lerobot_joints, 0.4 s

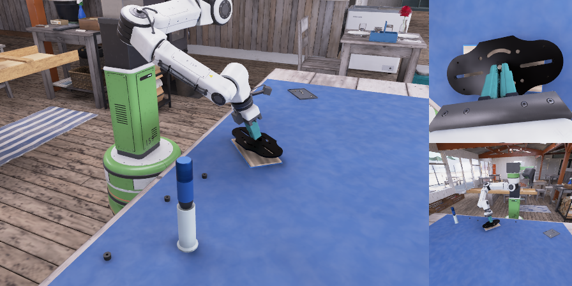R joints 108 89 -121 112 -79 47 -59, 592 -227 68, 25 33 -91, 79 -61 -1, 8. Torso joints 392. Base. Camera 899 -1212 557, -37 81 -46, 91 42 0
{"j1.pos": 108.5, "j2.pos": 89.4, "j3.pos": -120.7, "j4.pos": 112.4, "j5.pos": -79.4, "j6.pos": 46.6, "j7.pos": -58.8, "grip.pos": 9, "t1.pos": 392.4, "forward.pos": 0.0, "left.pos": 0.0, "turn_left.pos": 0.0}

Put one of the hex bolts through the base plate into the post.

{"j1.pos": 108.4, "j2.pos": 89.2, "j3.pos": -120.9, "j4.pos": 112.1, "j5.pos": -79.6, "j6.pos": 46.5, "j7.pos": -58.8, "grip.pos": 0, "t1.pos": 392.4, "forward.pos": 0.0, "left.pos": 0.0, "turn_left.pos": 0.0}
